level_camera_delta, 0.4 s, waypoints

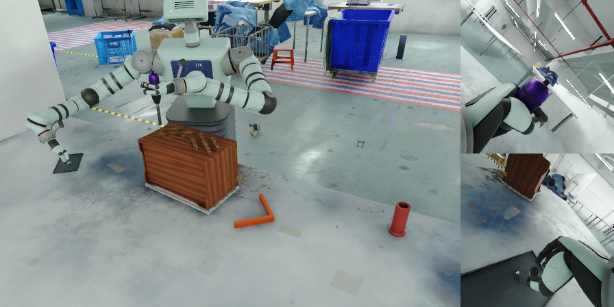R -702 725 1258, 16 98 11, 64 -2 -77, 4, tips 15 28 90, 15 52 92, 5 36 62. L -323 382 1184, -99 -8 12, 12 -4 99, 0, tips 11 -38 97, 17 -27 98, 5 -37 69. Base. Camera 750, -2 49 87, 100 4 0

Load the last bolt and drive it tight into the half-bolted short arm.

R492495511504532492499t500500500i500500500m500500499 L500500500500500500500t514485494i504519484m500500493 B500500500
